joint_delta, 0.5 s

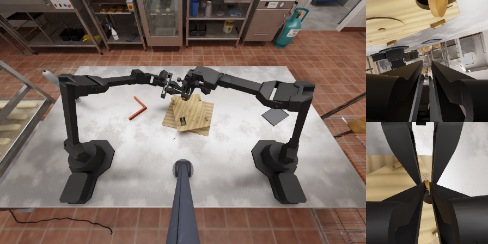R joints 56 29 70 -11 53 -17, 414 0 897, 38 30 -87, 91 -28 30, 6. L joints 34 35 85 84 61 47, 423 11 880, -18 -93 -32, 92 -27 29, 11. Head 0 60. Camera -93 0 1412, 50 0 -87, 0 -100 0

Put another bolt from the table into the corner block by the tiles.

R505489506503511504494 L473462529444526469500
